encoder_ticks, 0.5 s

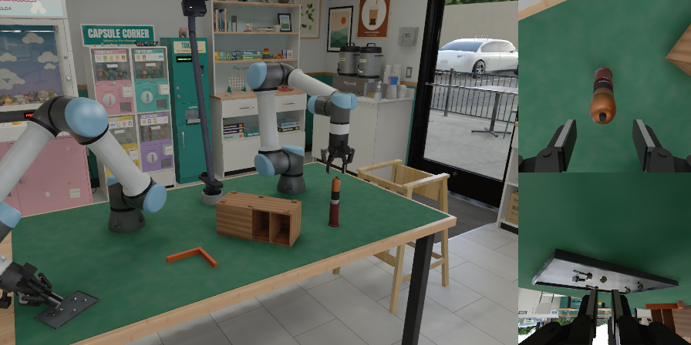R joints -64 34 98 94 54 37, 524 -740 39, 31 70 -64, -91 41 -1, 13. L joints -6 -8 112 104 90 -26, 492 332 249, 0 -1 -100, -34 -94 0, 55. Camera 1676 -737 758, -81 48 -32, 51 86 0
1322,2435,3161,3123,2659,2473,13,1978,1954,3325,3230,3072,1753,55

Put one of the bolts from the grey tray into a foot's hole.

1328,2452,3146,3116,2673,2459,13,1978,1954,3325,3230,3072,1753,55
